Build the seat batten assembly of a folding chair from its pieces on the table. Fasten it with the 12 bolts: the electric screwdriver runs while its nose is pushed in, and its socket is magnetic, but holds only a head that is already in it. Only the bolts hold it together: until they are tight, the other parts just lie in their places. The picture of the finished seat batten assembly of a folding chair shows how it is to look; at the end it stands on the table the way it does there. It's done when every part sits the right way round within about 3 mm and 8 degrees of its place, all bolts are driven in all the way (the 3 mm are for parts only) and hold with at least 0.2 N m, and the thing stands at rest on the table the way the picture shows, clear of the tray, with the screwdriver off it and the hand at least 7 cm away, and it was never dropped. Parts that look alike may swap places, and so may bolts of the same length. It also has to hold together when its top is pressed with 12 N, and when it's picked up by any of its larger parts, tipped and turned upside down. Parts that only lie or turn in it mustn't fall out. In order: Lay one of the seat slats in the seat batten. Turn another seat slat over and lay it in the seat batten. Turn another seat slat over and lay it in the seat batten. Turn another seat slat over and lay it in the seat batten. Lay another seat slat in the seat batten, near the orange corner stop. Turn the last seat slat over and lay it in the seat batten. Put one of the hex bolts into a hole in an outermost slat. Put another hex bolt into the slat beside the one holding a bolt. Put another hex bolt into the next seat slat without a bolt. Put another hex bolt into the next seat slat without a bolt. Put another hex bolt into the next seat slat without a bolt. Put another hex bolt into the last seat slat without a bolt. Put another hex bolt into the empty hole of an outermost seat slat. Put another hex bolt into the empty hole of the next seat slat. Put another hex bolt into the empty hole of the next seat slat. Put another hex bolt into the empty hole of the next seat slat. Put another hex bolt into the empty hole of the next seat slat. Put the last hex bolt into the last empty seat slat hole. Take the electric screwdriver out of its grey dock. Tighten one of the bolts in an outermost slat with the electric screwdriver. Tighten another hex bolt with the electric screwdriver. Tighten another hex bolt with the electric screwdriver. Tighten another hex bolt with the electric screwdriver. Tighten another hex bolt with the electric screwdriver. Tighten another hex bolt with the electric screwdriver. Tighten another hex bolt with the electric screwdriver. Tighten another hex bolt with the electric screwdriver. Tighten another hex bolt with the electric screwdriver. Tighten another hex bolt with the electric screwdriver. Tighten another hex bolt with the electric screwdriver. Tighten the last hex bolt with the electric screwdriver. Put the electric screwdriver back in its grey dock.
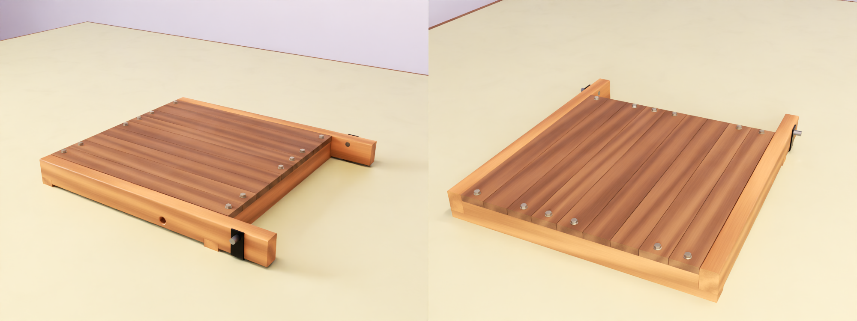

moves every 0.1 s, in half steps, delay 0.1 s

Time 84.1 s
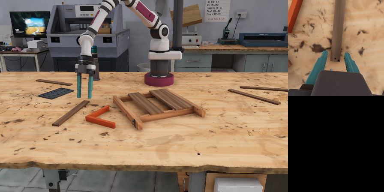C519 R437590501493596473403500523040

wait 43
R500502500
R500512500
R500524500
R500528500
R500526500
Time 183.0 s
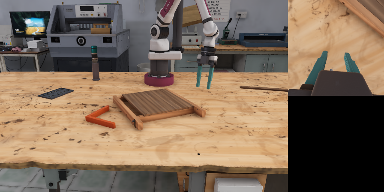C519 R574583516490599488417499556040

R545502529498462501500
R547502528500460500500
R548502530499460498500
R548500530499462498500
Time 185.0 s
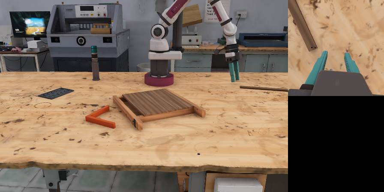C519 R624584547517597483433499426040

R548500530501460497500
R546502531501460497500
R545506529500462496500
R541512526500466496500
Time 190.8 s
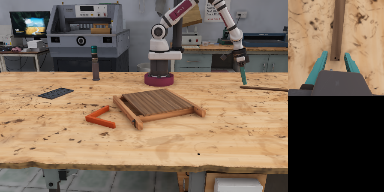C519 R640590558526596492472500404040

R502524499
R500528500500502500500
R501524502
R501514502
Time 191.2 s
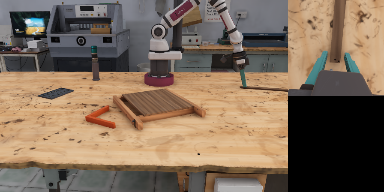C519 R640594557526596492472499404040

R500504500500500500497
R500500500500500500496
R500500500500500500509
R500500500500500500497
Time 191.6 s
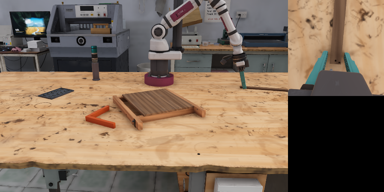C519 R640596558526596492471500404036

hold
R500500500500500500497
R500500500500500500497
hold
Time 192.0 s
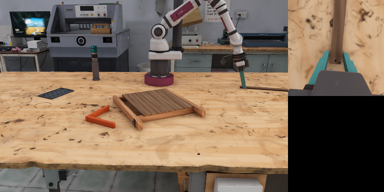C519 R640596558526596492471500404033

R500500500500500500497
hold
R500500500500500500497
R500500500500500500497
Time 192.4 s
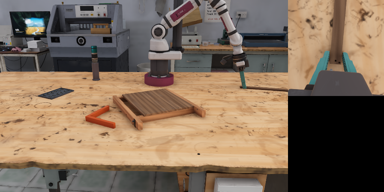C519 R640596558526596492471500404033

R500500500500500500497
hold
hold
hold
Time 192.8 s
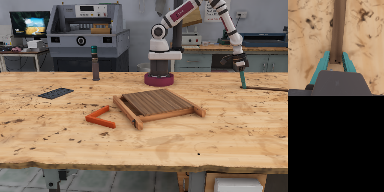C519 R640596558526596492471500404029

hold
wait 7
R500492500502500503500
R496478500502502508500
R492458502505504516500
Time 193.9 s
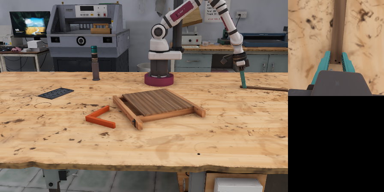C519 R640595558524597492471500404027

R490438503507508524500
R489426504510510529500
R487420505511514531500
R484420508511518531500
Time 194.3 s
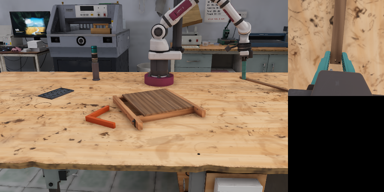C519 R638582558507600497465500406027

R481422507512524528500
R481430507513528525500
R481436507513530522500
R481442507512532521500
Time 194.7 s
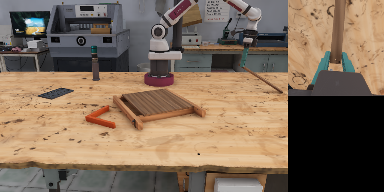C519 R634566560489599506449500414027

R479446508513534518497
R479452508512534516509
R479454508513536513500
R479456508514536512500
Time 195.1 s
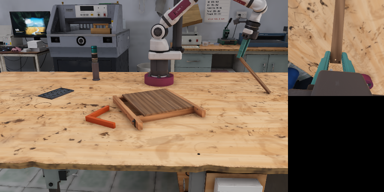C519 R630555561481596518430499428027

R478458506513536511500
R481458507512536509500
R481460507512536509500
R479460508515536510500
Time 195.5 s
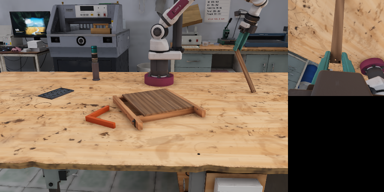C519 R625546563481593532414500449027

R479462508517534509500
R479464508517534506500
R479468508517534506500
R479470508520532507500
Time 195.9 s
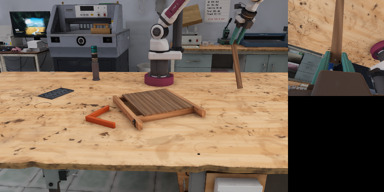C519 R621538564487587547404500473027

R478472506524530504500
R478474506525530503500
R477478509527528502500
R477482509529526501500
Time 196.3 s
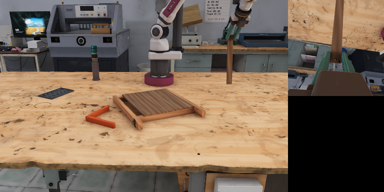C519 R616533566497577563400500496027

R476488507529524499500
R479492508531522498500
R479498508531520498500
R477502509533516497500
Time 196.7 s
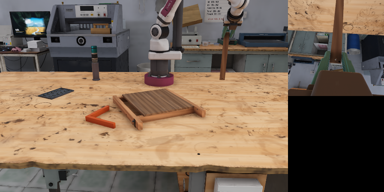C519 R611530568511561578401500514027

R477506509536512495500
R478510506535510493500
R480514505535510493500
R479514508535510493500
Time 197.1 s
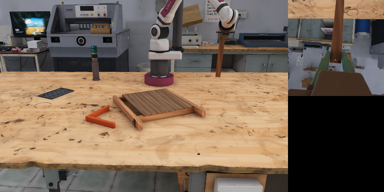C519 R607532570522539590403500523027

R479514508536510490500
R478516502536510490500
R478516495535508488500
R475520478535506488500
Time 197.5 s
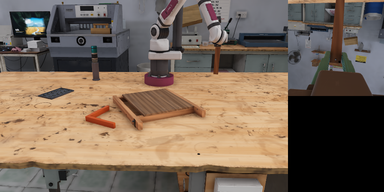C519 R602535571531512594405500531027

R470526450533504489500
R467532426524502493500
R466536413511500496500
R467540410496500500500
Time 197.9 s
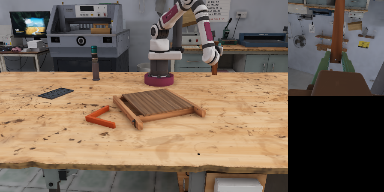C519 R596541559534490594406500534027

R469542414481500507500
R472540426469500511500
R477536439464500514500
R482532450462500514500
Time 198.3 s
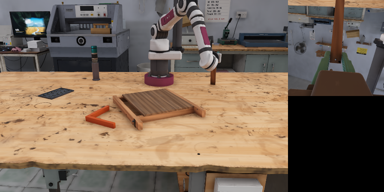C519 R590549542534505594406500534027

R483532456460500515500
R485532460460500515500
R487532463460500515500
R488532465462500514500
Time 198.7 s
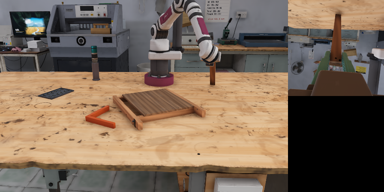C519 R586556533532533589406500534027

R489532467462500514500
R490534468463500515500
R490536471463500515500
R490538471462500514500
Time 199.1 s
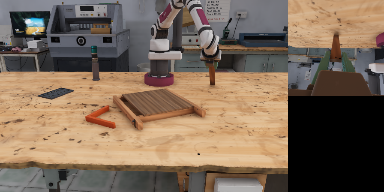C519 R584563526527558577406499534027

R491538473462500514500
R492538475462500514500
R490538476462500514500
R491540477460500515500
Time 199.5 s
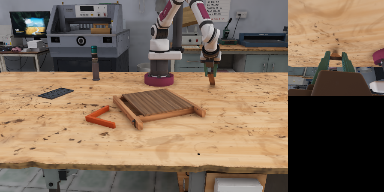C519 R582571521521579558406499535027

R493542481460500515500
R494542483462500514500
R494544483463498515500
R493544485463498515500
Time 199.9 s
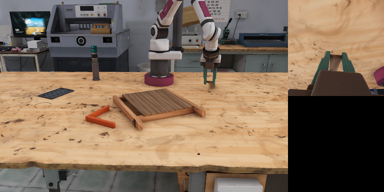C519 R580580517512593534406499535027

R495546487462500514500
R496546489465500512500
R497546490468500510500
R498542492475500508500
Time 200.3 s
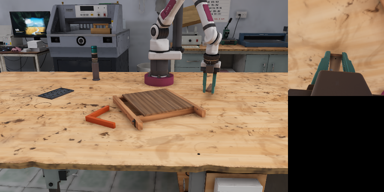C519 R579590514502600509406499535027

R500536496
R499524498
R500510500
hold
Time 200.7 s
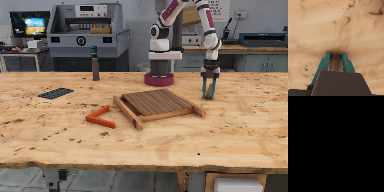C519 R579597513500600501406499535027

R500500500498500501500
hold
hold
hold
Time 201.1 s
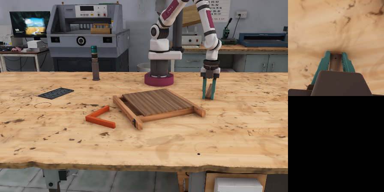C519 R579597513499600500406499535027

R500500500500500500515
R500500500500500500513
hold
hold
hold
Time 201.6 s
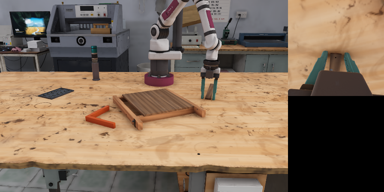C519 R579597513499600500406499535040

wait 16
R504496511
R509492527
R517490548
R525492564
R531496579
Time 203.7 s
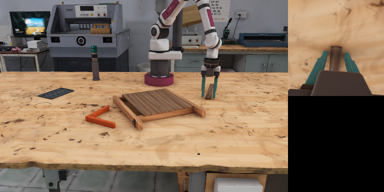C519 R581595519499600500406499535040

R533500585
R533502590
R533500590
R533500585
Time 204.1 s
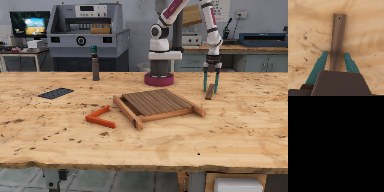C519 R587595536499600499406499535040

R529502580
R525504564
R516506546
R508504525
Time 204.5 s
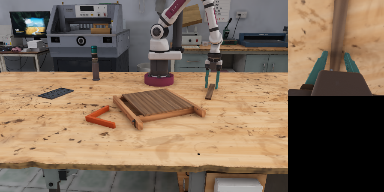C519 R593595552499600499406499535040

R503502510503500498494
hold
hold
R500500500500500500494
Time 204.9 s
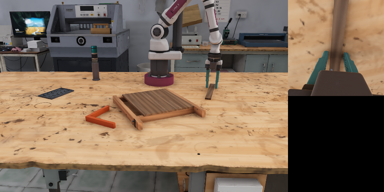C519 R594596555500600500406499535034

hold
R501500502500500500494
hold
hold
